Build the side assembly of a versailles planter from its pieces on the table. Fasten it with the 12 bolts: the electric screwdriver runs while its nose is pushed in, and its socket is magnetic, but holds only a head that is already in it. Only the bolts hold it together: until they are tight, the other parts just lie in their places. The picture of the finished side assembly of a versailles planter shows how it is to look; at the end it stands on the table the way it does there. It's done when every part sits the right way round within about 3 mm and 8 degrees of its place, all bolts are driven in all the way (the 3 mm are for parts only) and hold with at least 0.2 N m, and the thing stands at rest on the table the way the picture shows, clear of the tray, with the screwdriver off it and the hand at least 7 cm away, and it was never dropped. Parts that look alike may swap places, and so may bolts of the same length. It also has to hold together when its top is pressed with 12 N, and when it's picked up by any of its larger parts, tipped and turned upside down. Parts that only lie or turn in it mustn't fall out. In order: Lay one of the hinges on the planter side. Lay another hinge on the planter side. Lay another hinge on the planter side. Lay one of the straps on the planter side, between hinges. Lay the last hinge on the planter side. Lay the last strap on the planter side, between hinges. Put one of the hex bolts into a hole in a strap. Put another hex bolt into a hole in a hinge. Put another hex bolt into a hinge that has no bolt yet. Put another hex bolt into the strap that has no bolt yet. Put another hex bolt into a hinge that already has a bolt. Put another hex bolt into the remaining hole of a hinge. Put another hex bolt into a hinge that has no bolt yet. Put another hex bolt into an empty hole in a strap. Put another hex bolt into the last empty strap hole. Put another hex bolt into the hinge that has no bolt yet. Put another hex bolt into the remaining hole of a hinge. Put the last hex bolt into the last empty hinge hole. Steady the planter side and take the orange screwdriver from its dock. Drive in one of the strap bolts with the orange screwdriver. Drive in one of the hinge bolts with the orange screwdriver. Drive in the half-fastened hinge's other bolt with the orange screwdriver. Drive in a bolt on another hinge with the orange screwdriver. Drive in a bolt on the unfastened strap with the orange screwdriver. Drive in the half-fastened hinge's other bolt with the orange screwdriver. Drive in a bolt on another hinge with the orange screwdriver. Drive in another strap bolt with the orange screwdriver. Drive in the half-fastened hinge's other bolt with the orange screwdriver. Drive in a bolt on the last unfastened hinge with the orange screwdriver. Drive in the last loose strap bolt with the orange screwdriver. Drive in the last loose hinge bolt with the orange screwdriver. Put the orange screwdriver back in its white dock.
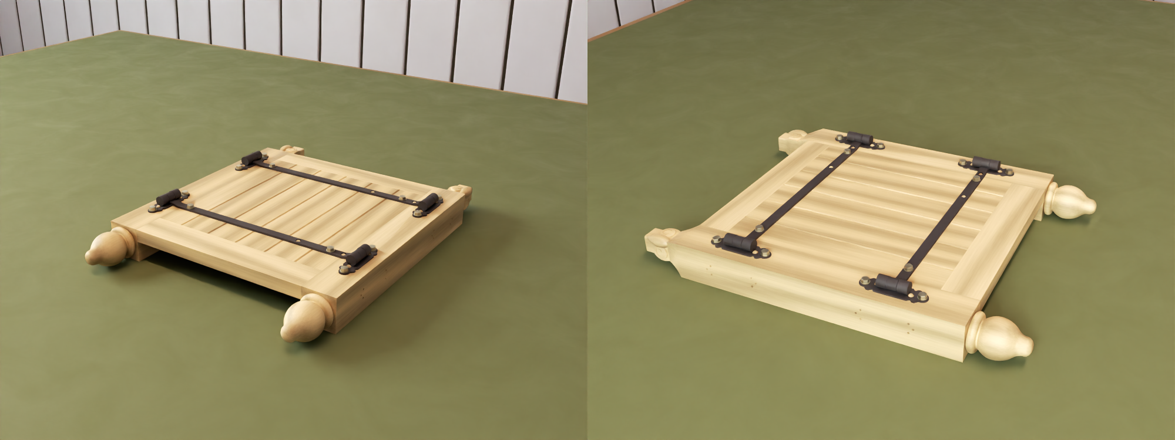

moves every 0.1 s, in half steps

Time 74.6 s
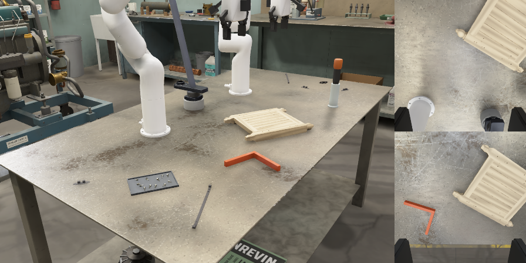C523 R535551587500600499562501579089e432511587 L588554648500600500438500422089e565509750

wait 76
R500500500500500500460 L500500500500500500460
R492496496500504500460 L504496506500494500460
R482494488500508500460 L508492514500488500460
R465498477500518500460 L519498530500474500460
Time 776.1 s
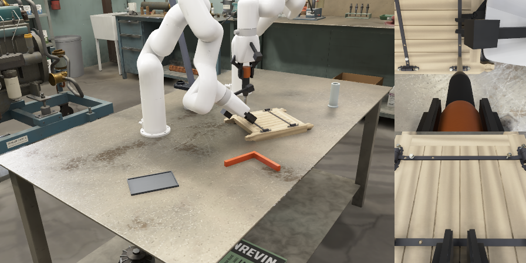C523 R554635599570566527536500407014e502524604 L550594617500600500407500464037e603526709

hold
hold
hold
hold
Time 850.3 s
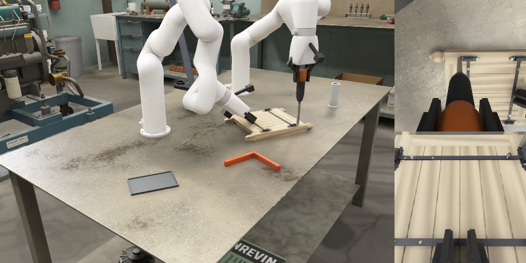C523 R554635599570566527536500407014e502524604 L599592590500600498406499465037e608539697

hold
hold
hold
L500502500
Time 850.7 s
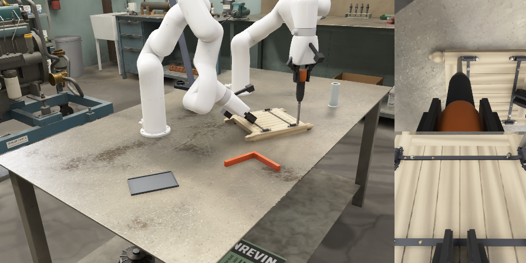C523 R554635599570566527536500407014e502524604 L599592590500600498406499465037e608539697

L500508500
L500510500
L500514500
L500514500
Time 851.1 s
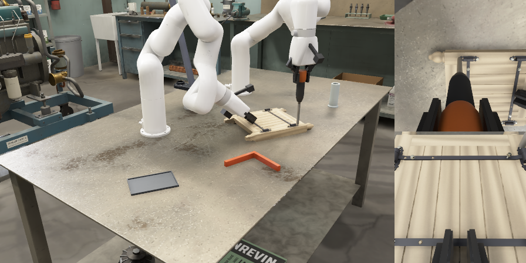C523 R554635599570566527536500407014e502524604 L599593590500600498406499465037e608540697

L500514500
hold
L500514500
hold
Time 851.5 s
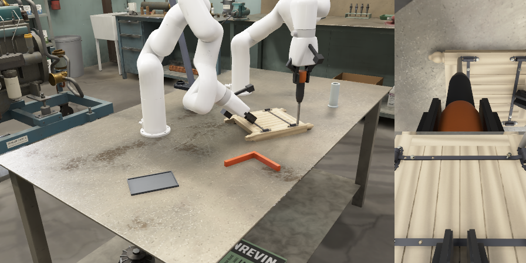C523 R554635599570566527536500407014e502524604 L599593590500600498406499465037e608540697

hold
hold
hold
hold
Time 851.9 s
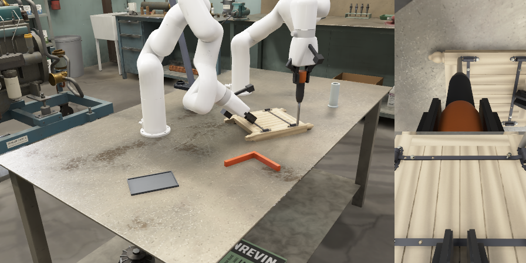C523 R554635599570566527536500407014e502524604 L599593590500600498406499465037e608540697

hold
hold
hold
hold
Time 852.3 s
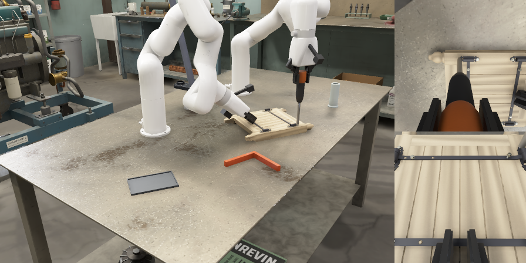C523 R554635599570566527536500407014e502524604 L599593590500600498406499465037e608540697

hold
hold
hold
hold
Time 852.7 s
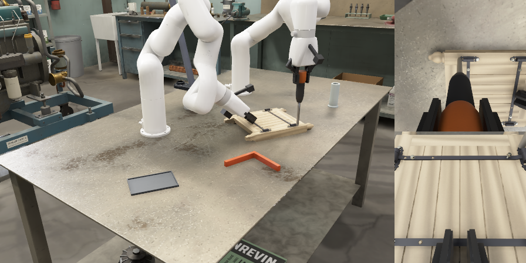C523 R554635599570566527536500407014e502524604 L599593590500600498406499465037e608540697

hold
hold
hold
hold
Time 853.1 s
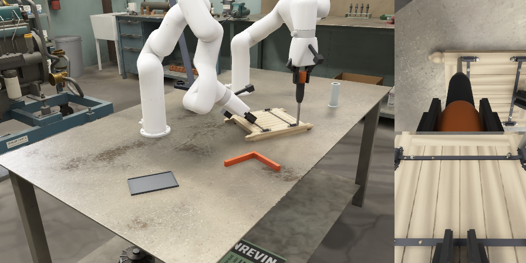C523 R554635599570566527536500407014e502524604 L599593590500600498406499465037e608540697

hold
hold
hold
hold
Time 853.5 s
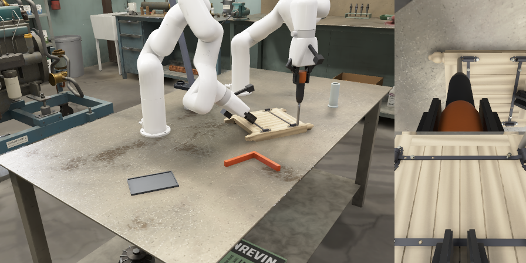C523 R554635599570566527536500407014e502524604 L599593590500600498406499465037e608540697

hold
L500512500
L500514500
hold
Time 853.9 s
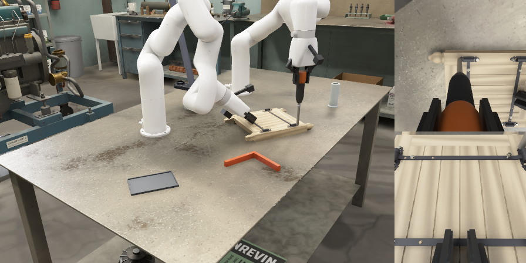C523 R554635599570566527536500407014e502524604 L599593590500600498406499465037e608540697

L500514500
hold
L502516502
hold
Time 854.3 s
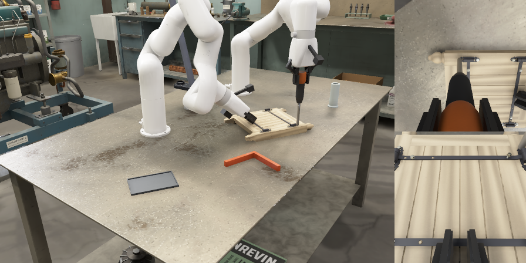C523 R554635599570566527536500407014e502524604 L599594590500600498406499465037e609540697

hold
hold
hold
hold
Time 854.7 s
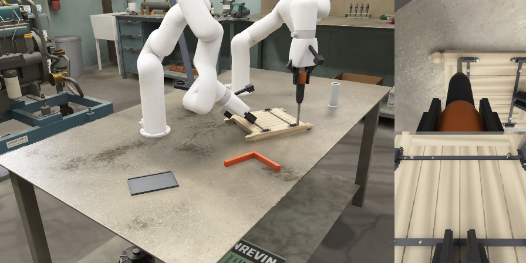C523 R554635599570566527536500407014e502524604 L599594590500600497407499464037e609540697

L500514500
hold
hold
hold
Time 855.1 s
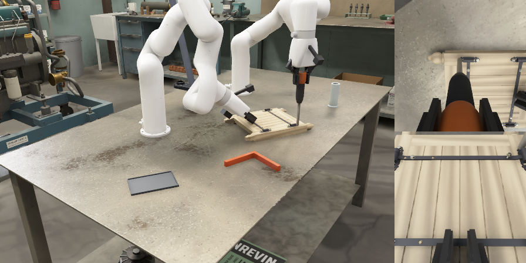C523 R554635599570566527536500407014e502524604 L599594590500600498406499465037e609540697

hold
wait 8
L500510502
L500494502
L498478504
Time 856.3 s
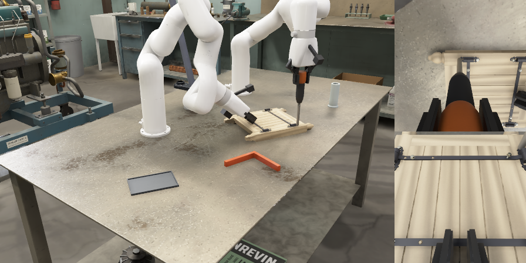C523 R554635599570566527536500407014e502524604 L599594590500600497406499465037e608540697

L490470506
L480464506
L472478507
L476496509500500500500
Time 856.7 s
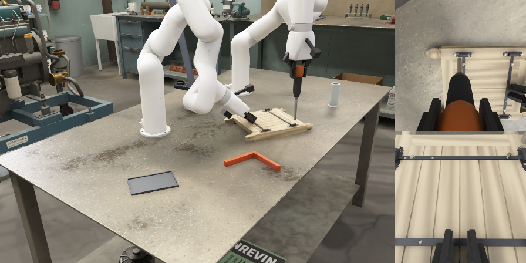C523 R554635599570566527536500407014e502524604 L596588591500600497406499465037e607537698

L482504508
L488502504
L492500502
hold
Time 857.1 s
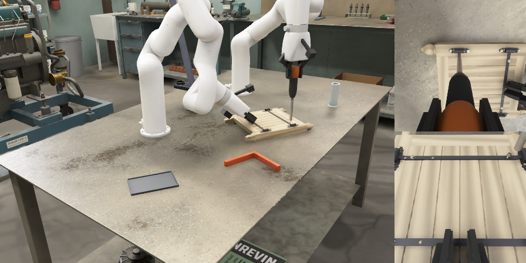C523 R554635599570566527536500407014e502524604 L593589592500600497406499465037e608537699

hold
hold
hold
hold
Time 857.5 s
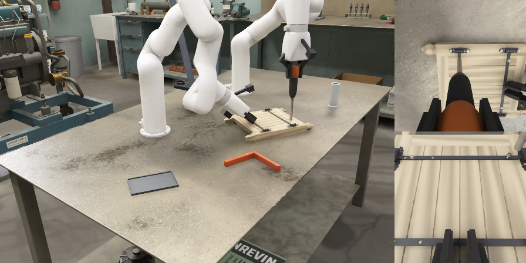C523 R554635599570566527536500407014e502524604 L593589593500600497406498465037e608537699

hold
hold
hold
hold
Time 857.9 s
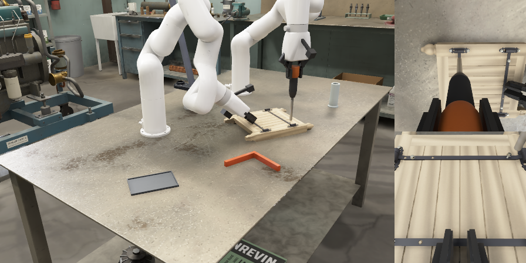C523 R554635599570566527536500407014e502524604 L593589593500600497406498465037e608537699

hold
hold
hold
hold
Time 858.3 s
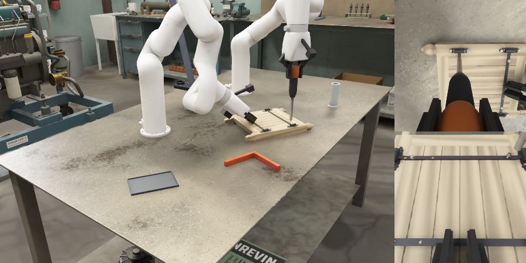C523 R554635599570566527536500407014e502524604 L593589593500600497406498465037e608537699

hold
hold
hold
hold
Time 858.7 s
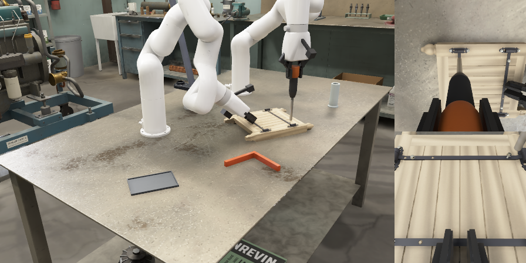C523 R554635599570566527536500407014e502524604 L593589593500600497406498465037e608537699

hold
hold
hold
hold
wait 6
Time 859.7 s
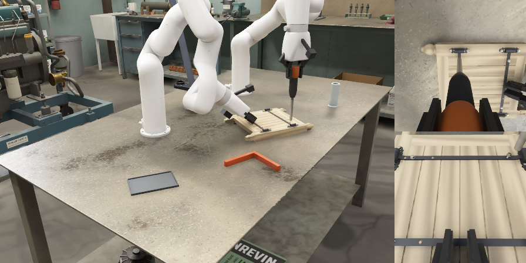C523 R554635599570566527536500407014e502524604 L593589593500600497406498465037e608537699

hold
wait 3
L500500502
L498504508
L498508510
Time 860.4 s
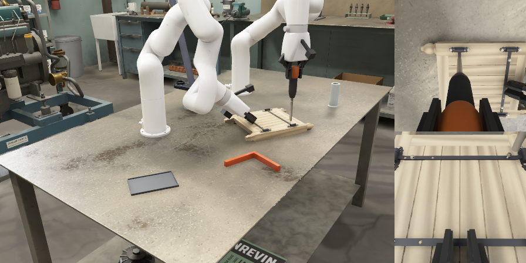C523 R554635599570566527536500407014e502524604 L593589594500600497406498465037e608537700

L500510508
L500510504
L500508502
L500506500
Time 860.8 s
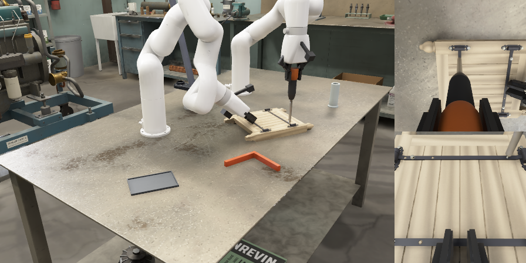C523 R554635599570566527536500407014e502524604 L593591594499600497406498465037e609537701

L500502500
L498502500
L496502502
L496502502
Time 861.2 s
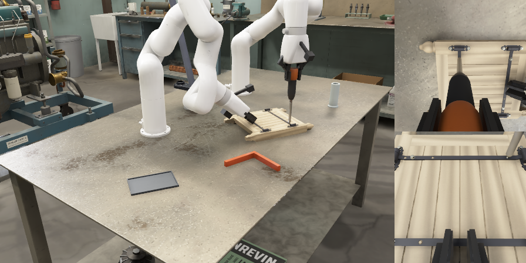C523 R554635599570566527536500407014e502524604 L592591594500600496406499465037e609537701

hold
L498500502
L500500502
L500498502
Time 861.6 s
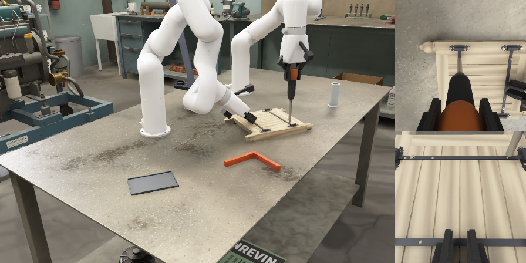C523 R554635599570566527536500407014e502524604 L592591595500600496406499465037e609537702

hold
hold
hold
L500498498
L502498498
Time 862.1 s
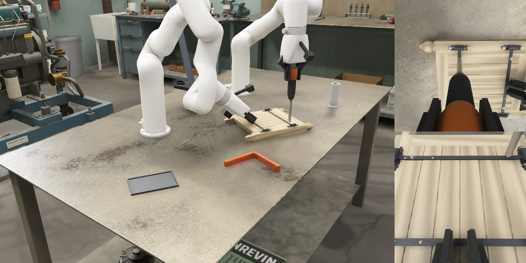C523 R554635599570566527536500407014e502524604 L592591595500600497406499465037e609537702

L502500498
hold
hold
hold
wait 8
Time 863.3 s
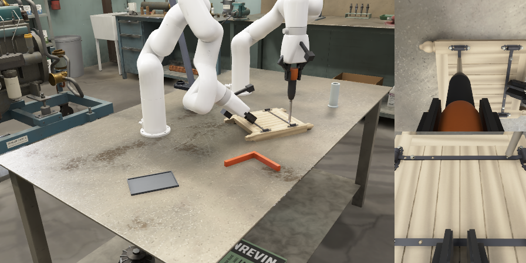C523 R554635599570566527536500407014e502524604 L592591595499600497406498465037e609537701

hold
hold
hold
hold
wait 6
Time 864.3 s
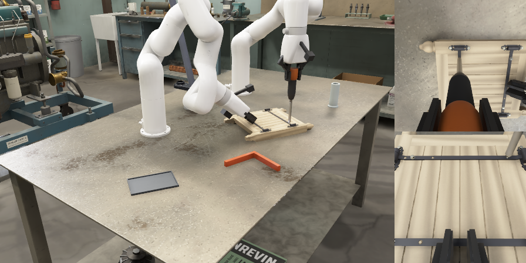C523 R554635599570566527536500407014e502524604 L592591595499600497406498465037e609537701

L500504500
L500506500
L500508500
L500508500
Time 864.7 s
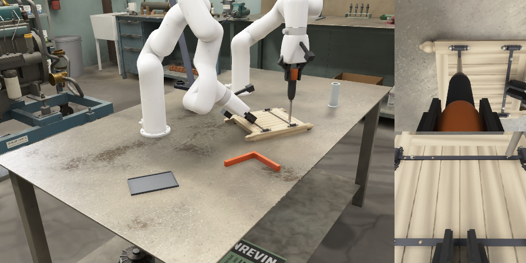C523 R554635599570566527536500407014e502524604 L592591594500600497406498465037e609537701

hold
L500508500
hold
L500510500
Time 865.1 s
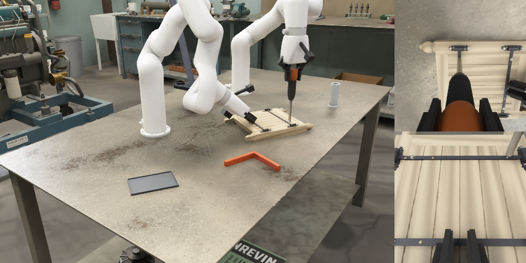C523 R554635599570566527536500407014e502524604 L592592594500600497406499465037e609537701

hold
L500512502
hold
L500512500
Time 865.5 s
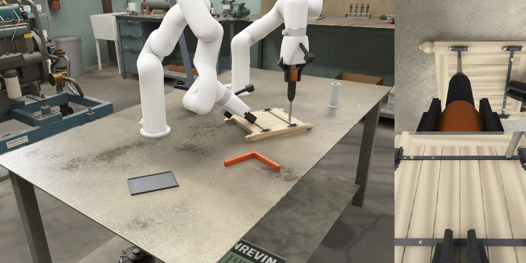C523 R554635599570566527536500407014e502524604 L592592594500600497406499465037e609537701

L500512500
hold
hold
L500512500
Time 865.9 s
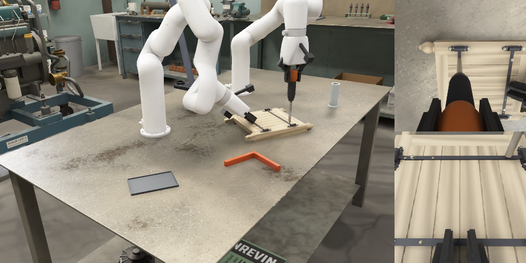C523 R554635599570566527536500407014e502524604 L592593594500600497406499465037e609537701

hold
hold
hold
hold
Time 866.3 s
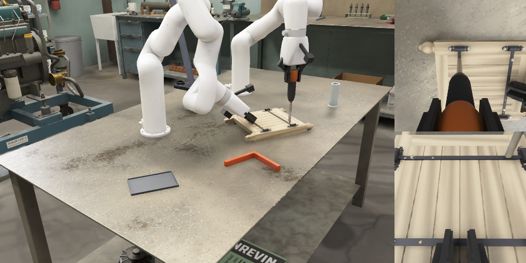C523 R554635599570566527536500407014e502524604 L592593594500600497406499465037e609537701

hold
hold
hold
hold
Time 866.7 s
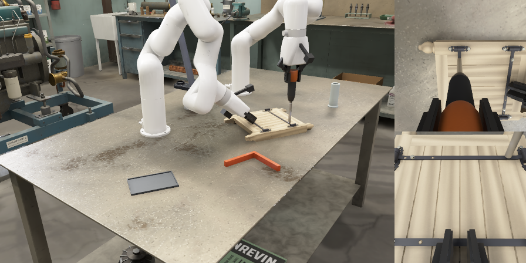C523 R554635599570566527536500407014e502524604 L592593594500600497406499465037e609537701

hold
hold
L502512502
L502514500
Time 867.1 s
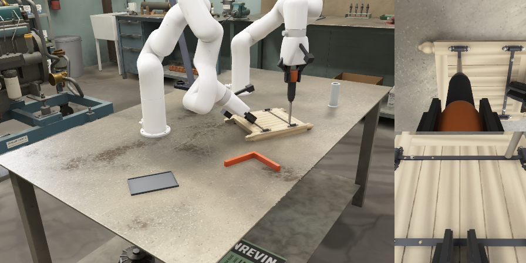C523 R554635599570566527536500407014e502524604 L592593594500600497406499465037e609537701

L500514500
L500514500500500500500
L500516502
hold
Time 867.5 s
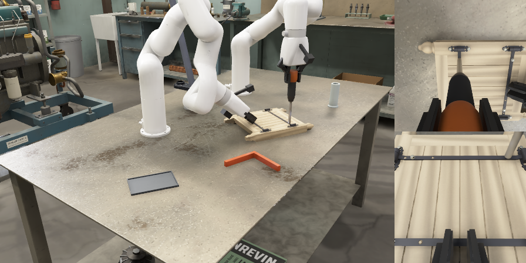C523 R554635599570566527536500407014e502524604 L592593594500600497406499465037e609538701

hold
hold
hold
hold
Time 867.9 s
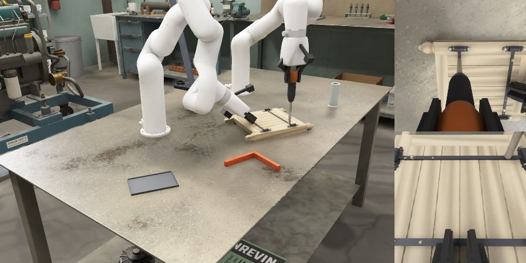C523 R554635599570566527536500407014e502524604 L592593594500600497406499465037e609538701

L502516502
hold
hold
hold
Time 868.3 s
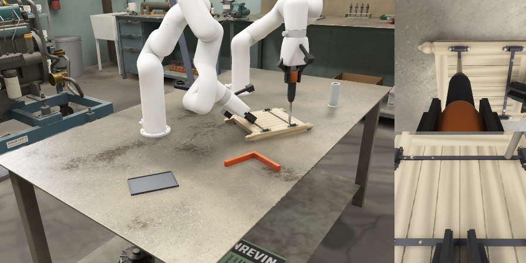C523 R554635599570566527536500407014e502524604 L592593594500600497406499465037e609538701

hold
hold
hold
hold
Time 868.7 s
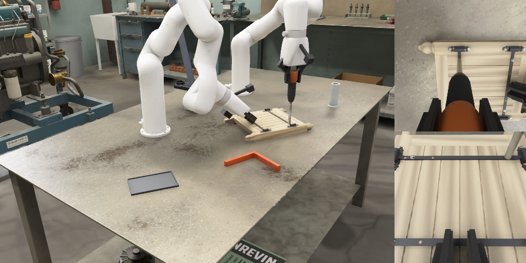C523 R554635599570566527536500407014e502524604 L592594594500600497406499465037e609538701

hold
hold
hold
hold
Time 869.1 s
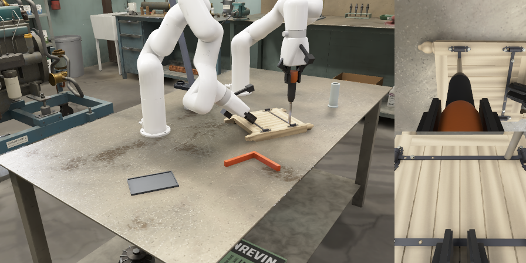C523 R554635599570566527536500407014e502524604 L592594594500600497407499464037e609538701

hold
hold
hold
hold
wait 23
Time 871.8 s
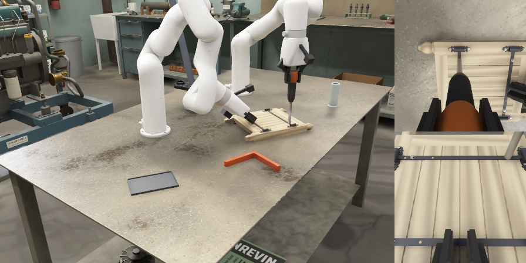C523 R554635599570566527536500407014e502524604 L592594594500600497406499465037e609538701

hold
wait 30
L500506502
L500492502
L500476496
